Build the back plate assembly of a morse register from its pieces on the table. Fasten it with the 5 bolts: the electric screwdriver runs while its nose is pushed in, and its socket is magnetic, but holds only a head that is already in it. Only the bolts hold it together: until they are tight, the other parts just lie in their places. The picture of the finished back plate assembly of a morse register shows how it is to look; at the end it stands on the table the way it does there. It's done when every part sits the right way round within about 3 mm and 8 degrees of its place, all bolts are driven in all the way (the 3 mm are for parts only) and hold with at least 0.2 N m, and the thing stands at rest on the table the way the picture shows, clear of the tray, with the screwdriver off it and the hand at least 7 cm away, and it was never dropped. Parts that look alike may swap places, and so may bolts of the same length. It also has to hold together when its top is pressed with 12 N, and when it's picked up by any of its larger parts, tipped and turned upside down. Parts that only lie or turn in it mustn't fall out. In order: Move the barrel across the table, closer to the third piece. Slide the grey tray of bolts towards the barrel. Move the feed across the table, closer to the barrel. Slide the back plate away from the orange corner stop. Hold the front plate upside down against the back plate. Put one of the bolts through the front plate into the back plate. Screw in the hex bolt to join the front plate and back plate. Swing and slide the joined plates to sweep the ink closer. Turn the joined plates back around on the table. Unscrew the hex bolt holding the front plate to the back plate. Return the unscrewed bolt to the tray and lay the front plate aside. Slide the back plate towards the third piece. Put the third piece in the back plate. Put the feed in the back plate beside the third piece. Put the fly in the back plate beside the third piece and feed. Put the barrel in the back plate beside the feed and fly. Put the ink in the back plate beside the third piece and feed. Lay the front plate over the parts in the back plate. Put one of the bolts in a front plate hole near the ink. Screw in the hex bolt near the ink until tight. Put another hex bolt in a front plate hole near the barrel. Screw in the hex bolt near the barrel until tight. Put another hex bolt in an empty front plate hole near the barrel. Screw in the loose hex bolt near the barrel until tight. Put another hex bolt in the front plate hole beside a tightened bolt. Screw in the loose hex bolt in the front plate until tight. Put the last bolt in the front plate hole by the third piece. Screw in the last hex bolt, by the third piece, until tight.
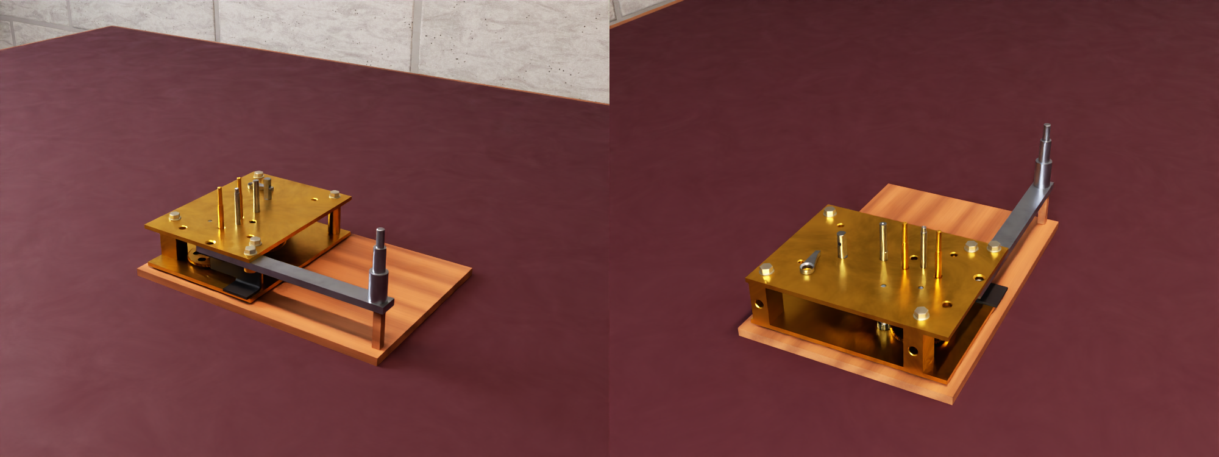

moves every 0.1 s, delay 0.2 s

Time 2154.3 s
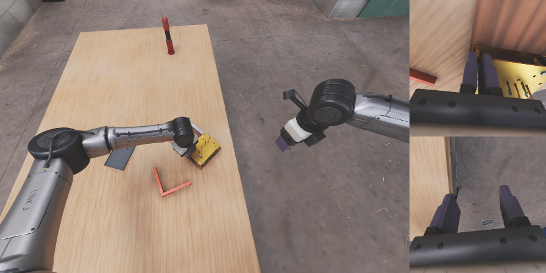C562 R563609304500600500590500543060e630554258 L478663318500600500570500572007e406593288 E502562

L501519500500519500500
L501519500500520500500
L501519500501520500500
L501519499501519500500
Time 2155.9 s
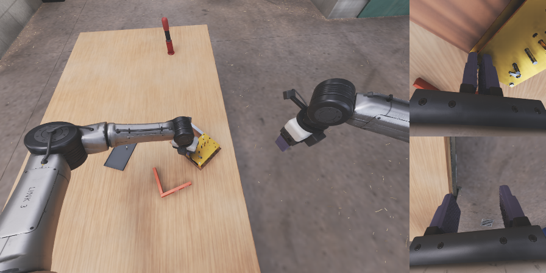C562 R563608304500600500590500543060e630554258 L478663319501600500595499469007e407589290 E502562

L498520497500519500500
L498520496500516500500
L498520496500509500500
hold
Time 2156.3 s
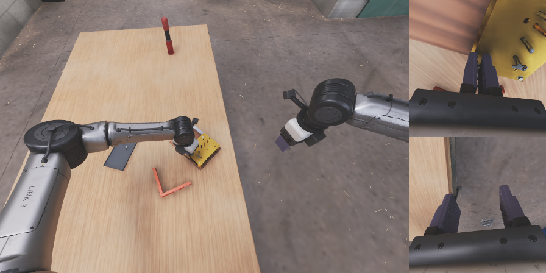C562 R563608304500600500590500543060e630554258 L478663319501600500583499444006e408588290 E502562

hold
L497520496500501501500
hold
Le495543484
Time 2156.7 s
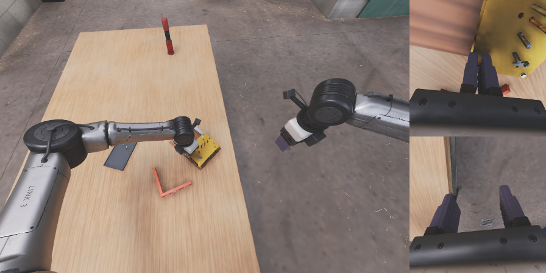C562 R563608304500600500590500543060e630554258 L478663319501600500579499438006e408588291 E502562

hold
L497519496500500500500
L497517497
L497514497
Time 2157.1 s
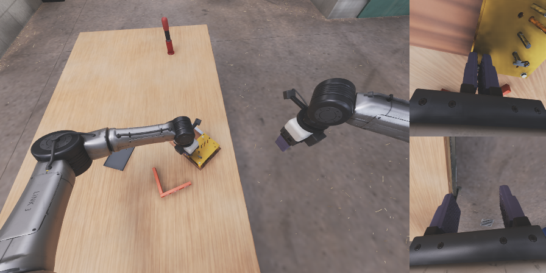C562 R563608304500600500590500543060e630554258 L478663319500600500578500437006e406596287 E502562

L497511497
L497508497500500500514
L497507496500500500506
L498505496
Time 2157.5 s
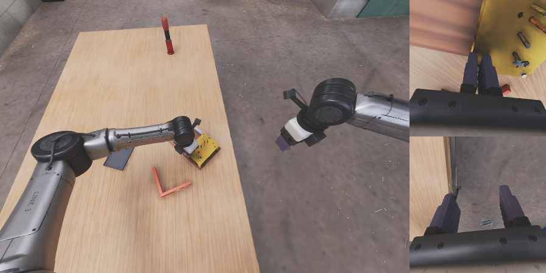C562 R563608304500600500590500543060e630554258 L478663319501600500578499437006e406596287 E502562

L498502496
L498501496
hold
hold
